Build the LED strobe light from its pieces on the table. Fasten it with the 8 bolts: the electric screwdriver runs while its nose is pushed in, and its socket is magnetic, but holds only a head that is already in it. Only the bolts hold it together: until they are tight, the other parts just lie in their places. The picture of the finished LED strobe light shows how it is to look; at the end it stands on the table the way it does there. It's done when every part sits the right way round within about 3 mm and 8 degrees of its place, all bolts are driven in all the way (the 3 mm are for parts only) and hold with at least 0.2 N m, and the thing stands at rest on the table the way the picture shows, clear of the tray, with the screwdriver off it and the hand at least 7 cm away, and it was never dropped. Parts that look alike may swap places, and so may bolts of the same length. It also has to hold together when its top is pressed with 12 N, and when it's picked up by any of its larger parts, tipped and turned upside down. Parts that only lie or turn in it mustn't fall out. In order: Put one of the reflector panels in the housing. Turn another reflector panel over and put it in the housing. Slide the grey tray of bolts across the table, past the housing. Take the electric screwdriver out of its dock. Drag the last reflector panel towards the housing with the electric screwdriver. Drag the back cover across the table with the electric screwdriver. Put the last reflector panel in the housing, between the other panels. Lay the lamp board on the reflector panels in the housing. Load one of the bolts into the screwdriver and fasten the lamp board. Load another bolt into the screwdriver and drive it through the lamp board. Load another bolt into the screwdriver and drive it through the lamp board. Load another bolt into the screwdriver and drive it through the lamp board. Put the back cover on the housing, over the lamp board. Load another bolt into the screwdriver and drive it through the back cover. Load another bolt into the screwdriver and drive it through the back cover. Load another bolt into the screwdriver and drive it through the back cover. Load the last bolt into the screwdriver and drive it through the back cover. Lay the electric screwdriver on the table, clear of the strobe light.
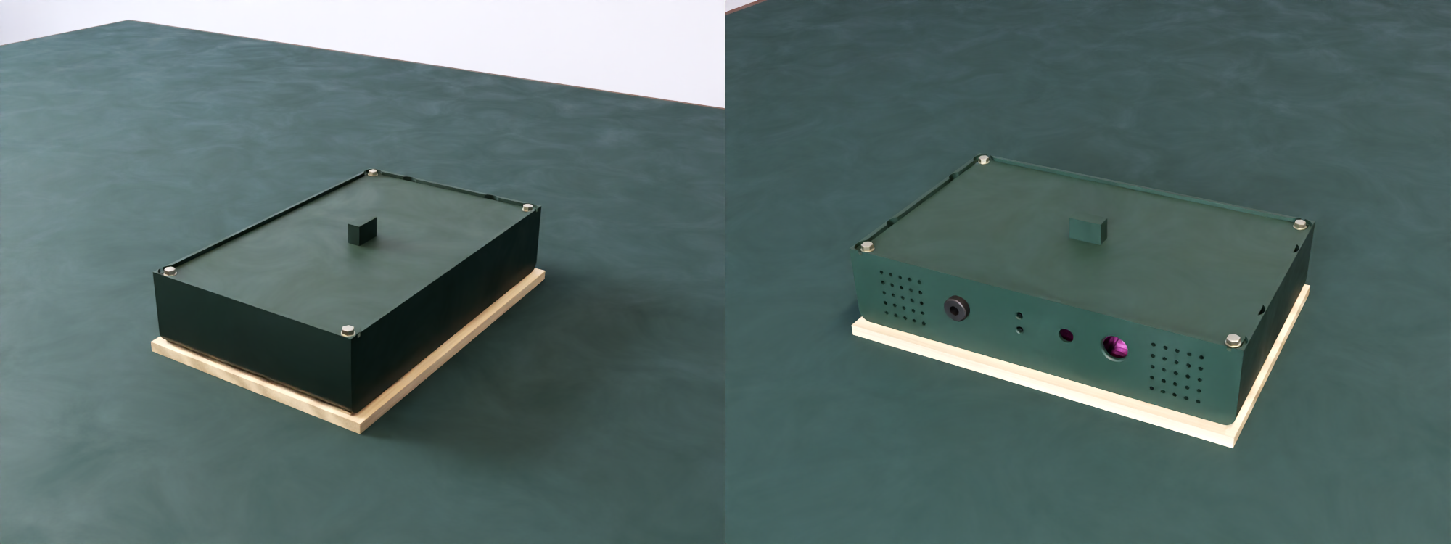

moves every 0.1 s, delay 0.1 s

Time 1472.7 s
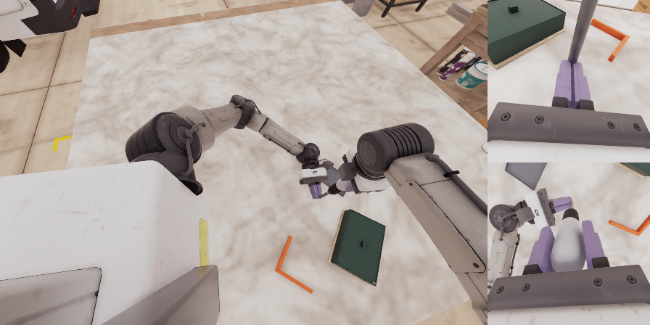C566 R573606283521598503511500401034e564548202 L571657283511515402401500489001e496622358

R500501501500474500500
R501501501500482500500
R501501500500492500500
R500501500
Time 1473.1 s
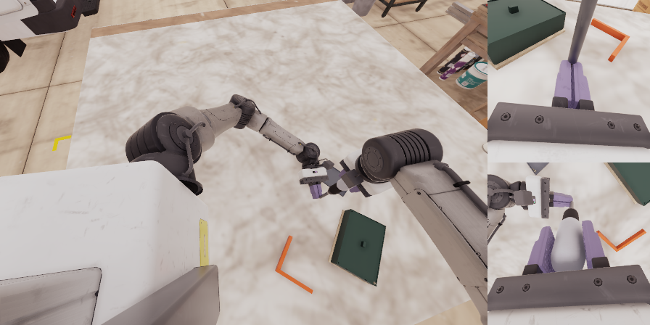C566 R573606284519598509541500409034e565549199 L571657283511515402401500489001e496622358

hold
hold
hold
hold
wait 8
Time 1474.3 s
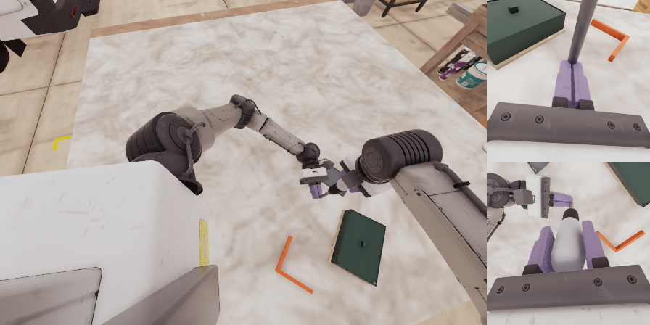C566 R573606284519598509541501409034e565549199 L571657283511515402401500489001e496622358

hold
hold
hold
hold
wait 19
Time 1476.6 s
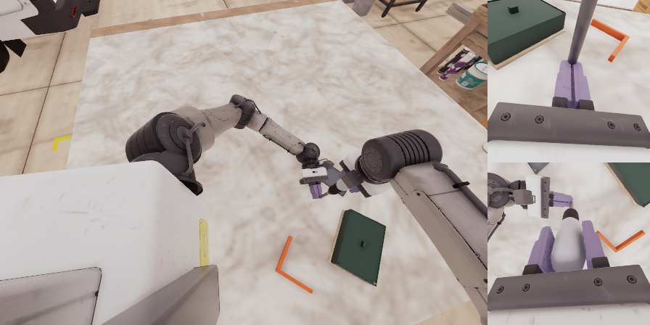C566 R573606284519598509541501409034e565549199 L571657283511515402401500489001e496622358

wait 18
L500500500500500500514
L500500500500500500508
hold
hold
hold
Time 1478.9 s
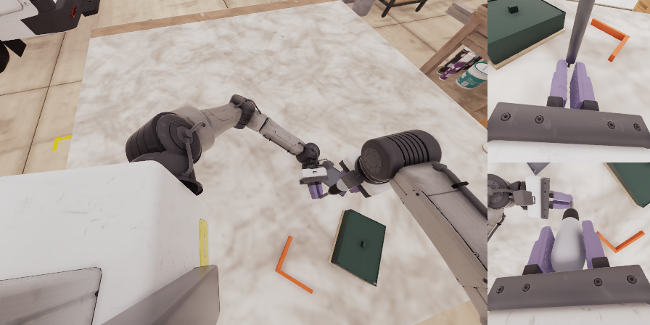C566 R573606284520598509541500409034e565549199 L571657283510515402401500489009e496622358

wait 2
R500498500
R499495500
R500491500
R500489500
R501491500
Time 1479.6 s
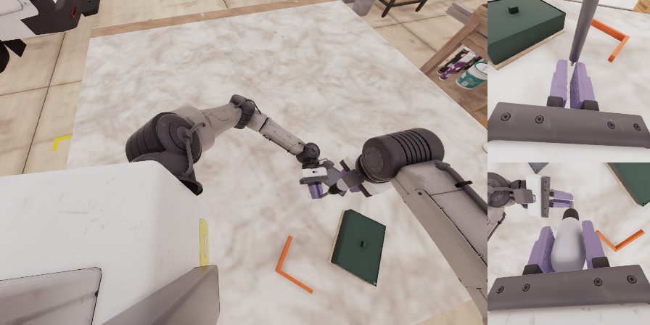C566 R573605284519598509541500409034e565548199 L571657283511515402401500489009e496622358

R501493501
hold
hold
R500499500
